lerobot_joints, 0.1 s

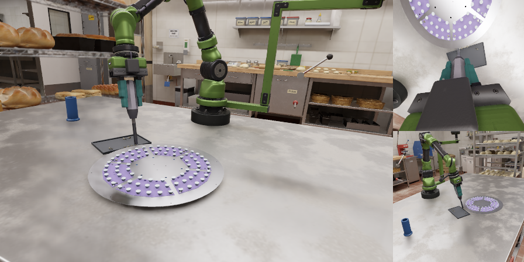R joints 36 21 18 105 -10 61 -97, 399 -103 129, 11 18 -98, 85 -53 0, 30. Camera 933 319 263, -88 -36 -30, -39 92 5
{"j1.pos": 35.5, "j2.pos": 20.7, "j3.pos": 18.0, "j4.pos": 105.3, "j5.pos": -9.8, "j6.pos": 61.3, "j7.pos": -97.2, "grip.pos": 32}

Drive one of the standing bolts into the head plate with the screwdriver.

{"j1.pos": 35.5, "j2.pos": 20.6, "j3.pos": 18.0, "j4.pos": 105.2, "j5.pos": -9.8, "j6.pos": 61.5, "j7.pos": -97.3, "grip.pos": 0}
